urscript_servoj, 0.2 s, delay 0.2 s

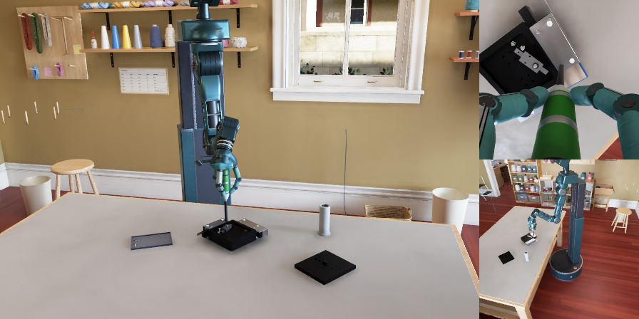R joints -2 5 123 -23 -92 -151, 437 -28 929, 4 0 -100, -82 57 -3, 24, tips 0 -21 151, 18 10 151, -18 10 150. Torso joints 726. Base. Camera 1959 -369 1548, -92 24 -30, 26 96 -3
servoj([-0.0414, 0.0878, 2.1439, -0.3986, -1.6052, -2.6300])
rq_move(213)
set_thumb([0.000, -0.021, 0.151])
set_index([0.018, 0.010, 0.151])
set_middle([-0.018, 0.010, 0.150])
set_torso([0.726])
set_base([0.000, 0.000, 0.0000])

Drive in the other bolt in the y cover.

servoj([-0.0412, 0.0960, 2.1630, -0.3984, -1.6331, -2.6415])
rq_move(238)
set_thumb([0.000, 0.002, 0.139])
set_index([-0.010, -0.007, 0.132])
set_middle([0.009, -0.007, 0.132])
set_base([0.000, 0.000, 0.0004])
